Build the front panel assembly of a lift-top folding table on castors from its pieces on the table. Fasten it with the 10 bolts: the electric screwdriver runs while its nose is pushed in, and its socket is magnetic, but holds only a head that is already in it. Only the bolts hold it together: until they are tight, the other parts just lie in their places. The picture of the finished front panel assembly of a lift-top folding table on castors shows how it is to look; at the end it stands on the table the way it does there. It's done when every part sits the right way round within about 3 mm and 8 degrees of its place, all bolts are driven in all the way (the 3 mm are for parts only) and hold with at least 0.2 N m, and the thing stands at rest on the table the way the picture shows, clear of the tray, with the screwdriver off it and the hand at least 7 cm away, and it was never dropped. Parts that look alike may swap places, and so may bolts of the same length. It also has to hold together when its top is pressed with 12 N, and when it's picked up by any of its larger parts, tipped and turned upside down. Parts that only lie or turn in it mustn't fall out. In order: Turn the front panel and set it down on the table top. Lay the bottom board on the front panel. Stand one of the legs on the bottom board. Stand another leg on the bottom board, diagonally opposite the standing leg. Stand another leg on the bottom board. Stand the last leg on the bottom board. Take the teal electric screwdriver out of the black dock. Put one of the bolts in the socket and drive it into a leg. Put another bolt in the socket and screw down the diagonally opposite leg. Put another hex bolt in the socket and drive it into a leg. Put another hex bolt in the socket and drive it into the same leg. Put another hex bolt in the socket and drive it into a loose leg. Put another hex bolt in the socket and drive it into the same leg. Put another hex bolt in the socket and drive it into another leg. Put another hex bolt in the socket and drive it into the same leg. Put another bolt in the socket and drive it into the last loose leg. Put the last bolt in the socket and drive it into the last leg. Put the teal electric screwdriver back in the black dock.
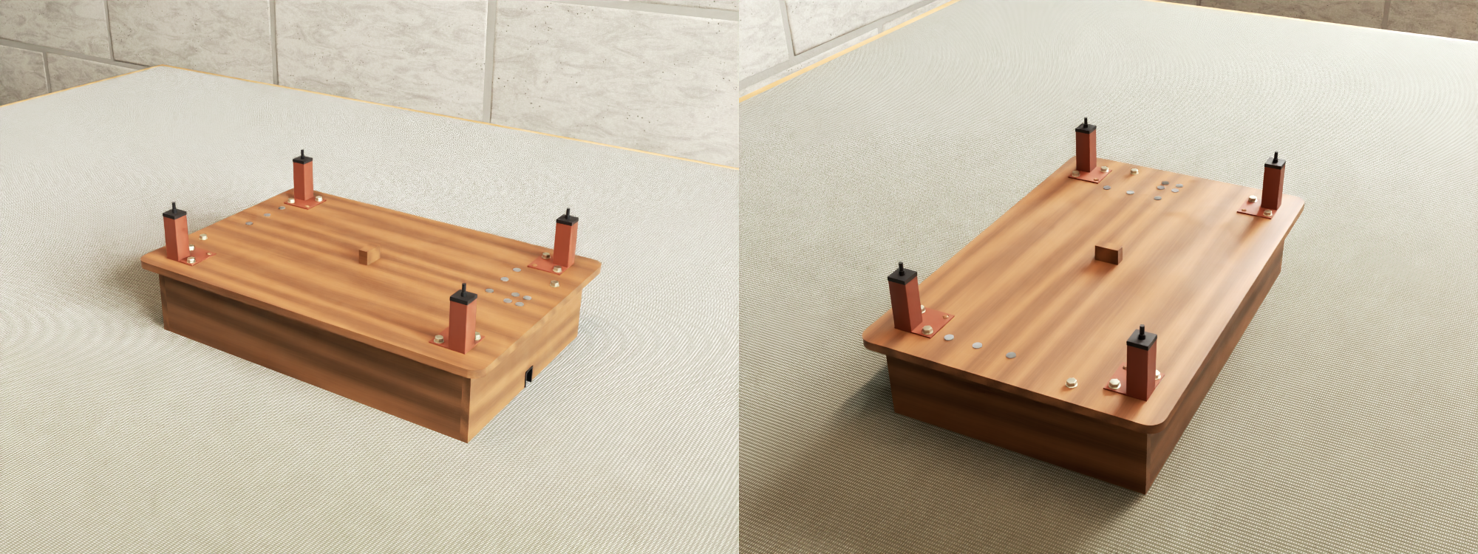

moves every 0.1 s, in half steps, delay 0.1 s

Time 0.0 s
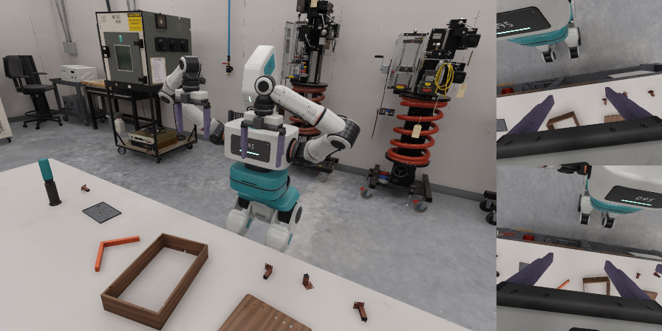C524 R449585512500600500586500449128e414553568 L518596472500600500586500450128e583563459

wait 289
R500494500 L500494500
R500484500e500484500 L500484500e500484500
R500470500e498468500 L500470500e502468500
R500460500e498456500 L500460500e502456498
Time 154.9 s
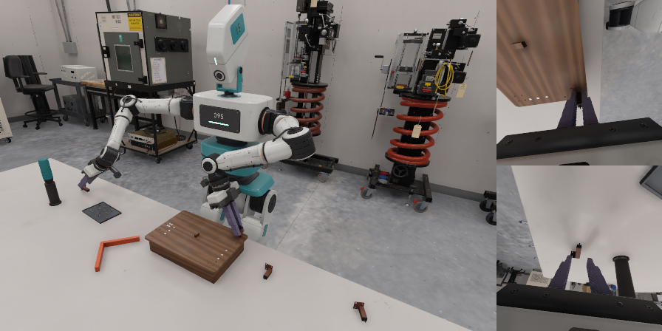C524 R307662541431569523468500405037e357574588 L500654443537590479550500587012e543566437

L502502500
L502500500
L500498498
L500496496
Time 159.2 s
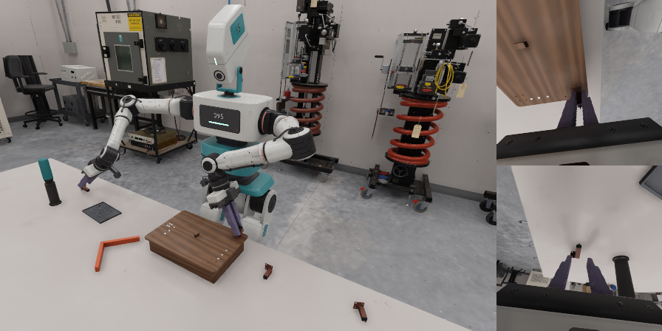C524 R307662541431569523468500405037e357574588 L500653443536591479550500587012e543566437

L500510498
L500508500
L500510500
hold
hold
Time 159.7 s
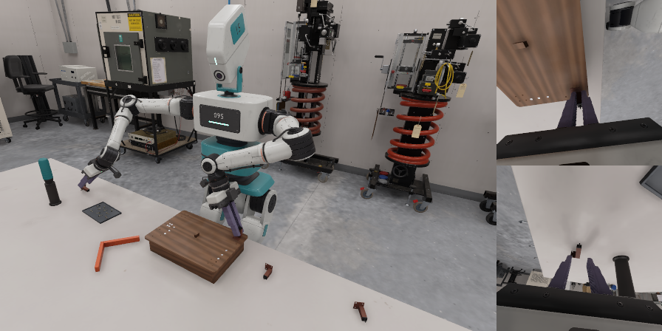C524 R307662541431569523468500405037e357574588 L500654443537591479550500587012e543566437

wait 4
L500508500502500500514
L500506500502500500511
L500502500
hold
L502502500
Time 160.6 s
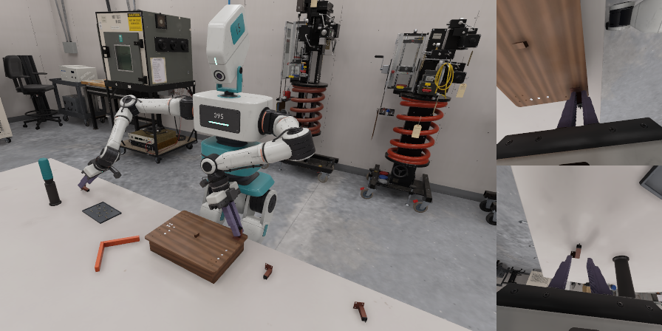C524 R307662541431569523468500405037e357574588 L500654443537591479550500587022e543566437

hold
L500500500
hold
hold
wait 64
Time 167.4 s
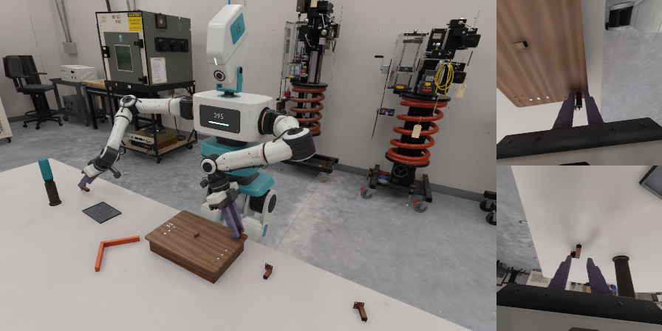C524 R307662541431569523468500405037e357574588 L500654443537591479550499587023e543566437

L502502498
hold
L502502498
L502500498
hold
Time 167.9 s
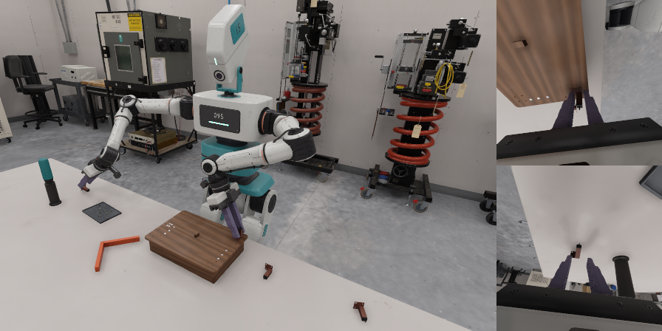C524 R307662541431569523468500405037e357574588 L500654442537591479550499587023e543566437

hold
hold
hold
hold
L500500500500500500477
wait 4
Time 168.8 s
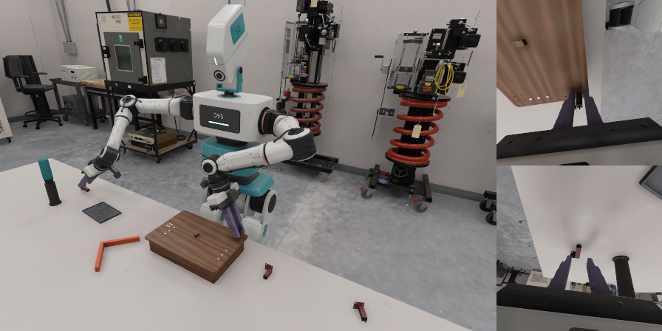C524 R307662541431569523468500405037e357574588 L500654442537591479550499587012e543566437

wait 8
L500498500
L498494500
L498488500
L500484500
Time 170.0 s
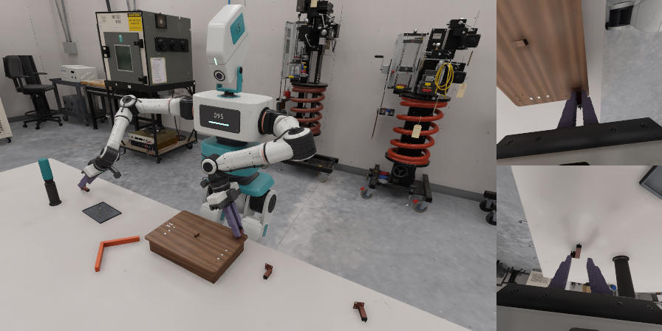C524 R307662541431569523468500405037e357574588 L500654442537591479550499587012e543566437

L502484500
L500488500
L500494500
hold
